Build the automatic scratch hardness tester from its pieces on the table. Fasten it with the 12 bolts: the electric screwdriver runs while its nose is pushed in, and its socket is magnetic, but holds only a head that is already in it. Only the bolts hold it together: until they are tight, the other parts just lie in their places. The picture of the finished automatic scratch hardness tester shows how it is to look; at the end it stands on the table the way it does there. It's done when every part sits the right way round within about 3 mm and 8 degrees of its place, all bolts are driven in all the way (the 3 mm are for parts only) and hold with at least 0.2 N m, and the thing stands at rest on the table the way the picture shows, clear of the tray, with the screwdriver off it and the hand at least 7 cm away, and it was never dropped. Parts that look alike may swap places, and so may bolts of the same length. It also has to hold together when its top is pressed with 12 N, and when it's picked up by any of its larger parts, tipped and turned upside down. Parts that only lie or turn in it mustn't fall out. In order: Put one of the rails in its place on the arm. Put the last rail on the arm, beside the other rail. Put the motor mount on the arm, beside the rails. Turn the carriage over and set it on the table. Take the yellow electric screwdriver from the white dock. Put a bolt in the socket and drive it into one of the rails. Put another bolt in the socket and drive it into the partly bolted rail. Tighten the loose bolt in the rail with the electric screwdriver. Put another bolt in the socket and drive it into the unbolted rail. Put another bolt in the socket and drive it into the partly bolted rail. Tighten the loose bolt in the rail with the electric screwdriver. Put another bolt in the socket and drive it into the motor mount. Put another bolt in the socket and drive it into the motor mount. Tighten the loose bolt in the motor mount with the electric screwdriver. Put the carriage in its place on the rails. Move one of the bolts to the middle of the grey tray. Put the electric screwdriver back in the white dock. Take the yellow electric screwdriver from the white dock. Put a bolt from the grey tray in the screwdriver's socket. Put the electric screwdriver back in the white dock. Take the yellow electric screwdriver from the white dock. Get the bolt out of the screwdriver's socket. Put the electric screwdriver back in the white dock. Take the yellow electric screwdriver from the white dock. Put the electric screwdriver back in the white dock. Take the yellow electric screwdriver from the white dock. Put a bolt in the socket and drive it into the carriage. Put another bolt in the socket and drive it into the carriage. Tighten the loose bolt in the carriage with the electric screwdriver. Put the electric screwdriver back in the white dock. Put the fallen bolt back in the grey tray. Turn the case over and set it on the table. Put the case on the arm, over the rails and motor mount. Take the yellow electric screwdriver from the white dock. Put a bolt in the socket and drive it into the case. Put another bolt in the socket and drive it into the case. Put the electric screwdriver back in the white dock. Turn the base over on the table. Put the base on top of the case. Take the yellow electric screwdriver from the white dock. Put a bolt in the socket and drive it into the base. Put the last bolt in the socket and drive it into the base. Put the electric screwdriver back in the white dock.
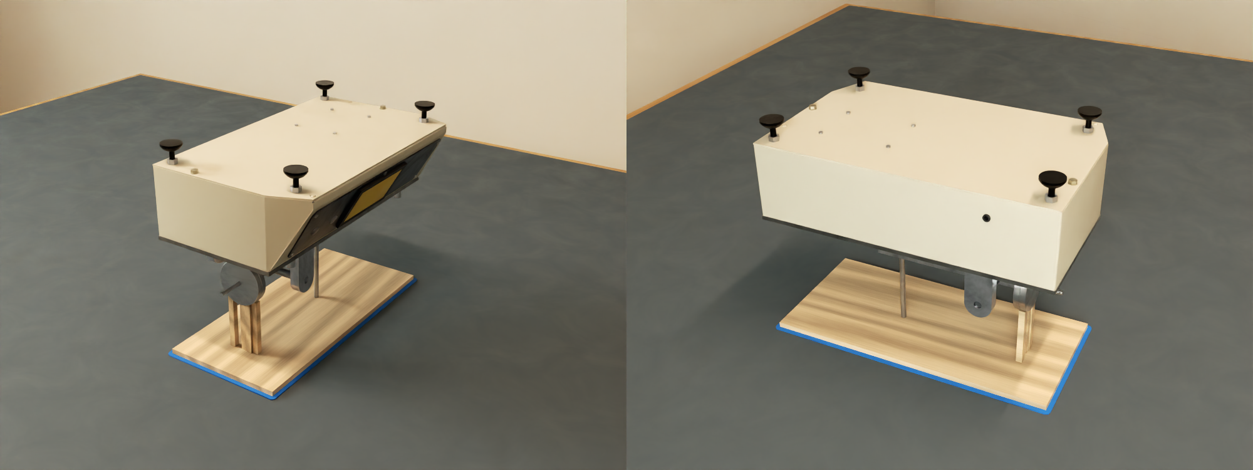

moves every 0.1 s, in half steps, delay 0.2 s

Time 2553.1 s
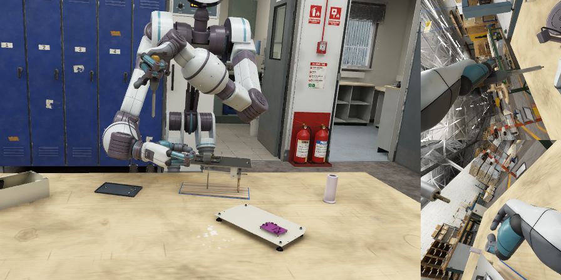C514 R488581549594502534534514407002t524542633i527575635m508554593e406588666 L464519539549541423582509557000t584382598i531450598m508454575e543552645

hold
hold
hold
hold
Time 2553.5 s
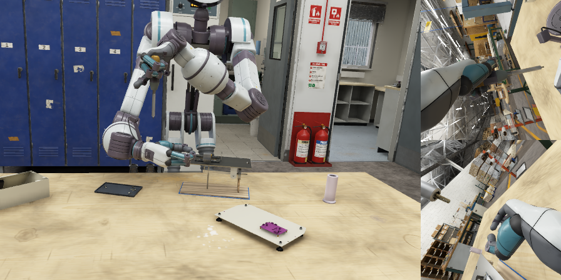C514 R488581549594502534534514407002t524542633i527575635m508554593e406588666 L464519539549541423582509557000t584382598i531450598m508454575e543552645

hold
hold
hold
hold
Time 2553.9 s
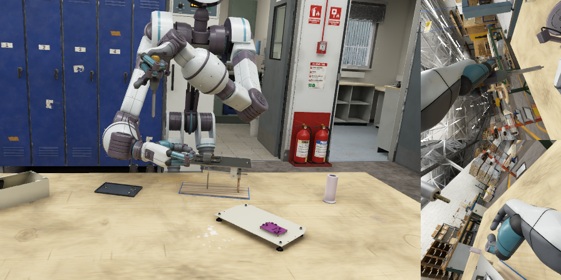C514 R488581549594502534534514407002t524542633i527575635m508554593e406588666 L464519539549541423582509557000t584382598i531450598m508454575e543552645

hold
hold
hold
hold
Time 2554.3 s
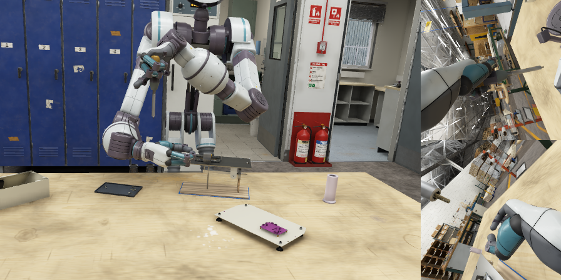C514 R488581549594502534534514407002t524542633i527575635m508554593e406588666 L464519539549541423582509557000t584382598i531450598m508454575e543552645

hold
Rt500503500i500499500
R493500503t500506500i501495500
R482502507t500506500
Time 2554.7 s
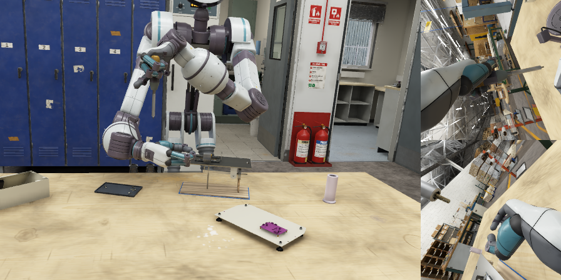C514 R488581549594502534534514407002t524542633i527575635m508554593e406588666 L464519539549541423582509557000t584382598i531450598m508454575e543552645

R469504514i501495500
R457506520t500503500i500495500
R445506520t500503500i500495500
R439502519t500504500
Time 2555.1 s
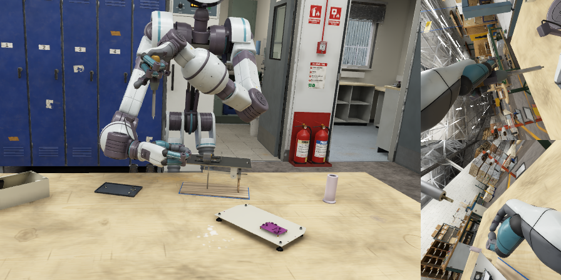C514 R484581551594502534533514407000t524548634i528570635m508554593e403588668 L464519539549541423582509557000t584382598i531450598m508454575e543552645

R439504521t500503498i500497498m500500499
R439506521t501509495i502491495m501500496
R441506519t502514492i503486492
R446502518t502515491i503485491m500500496
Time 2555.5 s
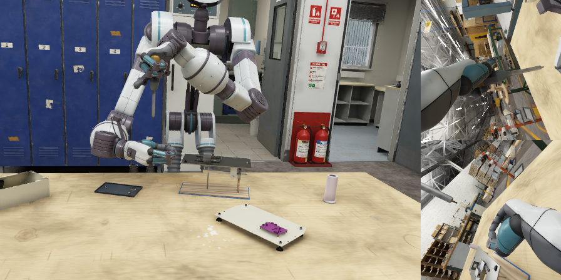C514 R471582555594502534533514407000t524550633i528567635m508554593e396589673 L464519539549541423582509557000t584382598i531450598m508454575e543552645

R458502516i503486492m500500496
R473502511m500500496
R489500506m500500496
Rm500500496
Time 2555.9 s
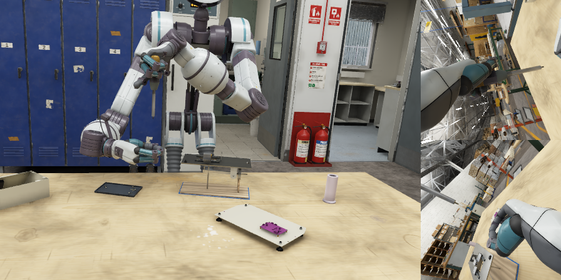C514 R461583559594502534533514407000t524551633i528565634m509554587e390589678 L464519539549541423582509557000t584382598i531450598m508454575e543552645

Rm500500496
Rm500500496
Rm500500496
Rm500501497
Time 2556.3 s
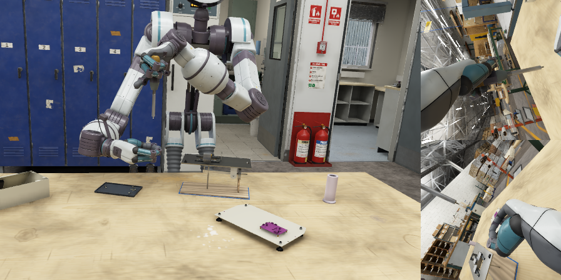C514 R460583559594502534533514407000t524551633i528564634m509554582e390589678 L464519539549541423582509557000t584382598i531450598m508454575e543552645

R500500500
Rm500501499
hold
hold
